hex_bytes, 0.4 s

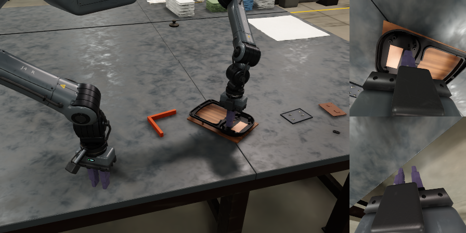R -212 666 644, 0 100 0, 97 0 -25, 22. L 224 726 1029, -5 100 -7, -85 0 53, 0. Base. Camera 758, 0 56 83, 100 0 0

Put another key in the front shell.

800800800800800800C357A980F822800800800FF3800800800
